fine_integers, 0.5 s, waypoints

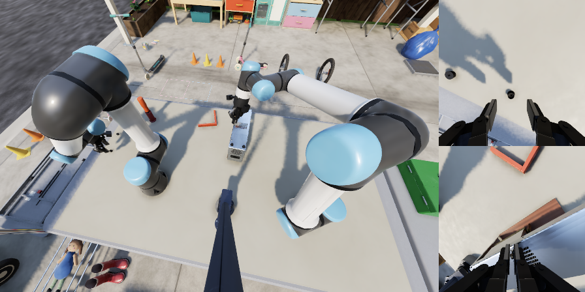R 440 18 198, -28 12 -95, 71 -64 -29, 6. L 206 775 62, 0 0 -100, -87 -50 0, 50. Camera -95 12 846, 48 9 -87, 18 -98 0
43955,1780,19784,-26334,-12042,3026,625,20598,77476,6217,27197,-15678,34,4975

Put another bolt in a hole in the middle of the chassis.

43948,1780,19782,-26342,-12047,3048,1437,20598,77480,6221,27196,-15678,32,4975
